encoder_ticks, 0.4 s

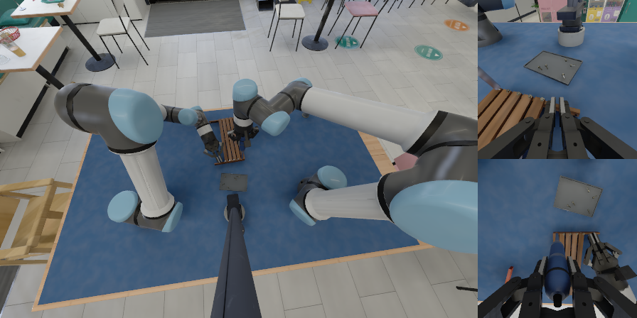R joints 37 -11 119 108 90 35, 288 -77 220, 0 0 -100, -5 100 0, 30. L joints 19 26 114 89 55 19, 299 53 42, -79 -33 -52, -34 94 -8, 5. Camera -99 -8 842, 43 -6 -90, -13 -99 0
2474,1919,3403,3274,3072,2443,30,2261,2344,3348,3062,2679,2263,5

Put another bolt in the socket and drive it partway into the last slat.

2475,1920,3407,3279,3073,2444,0,2262,2346,3354,3077,2678,2263,7
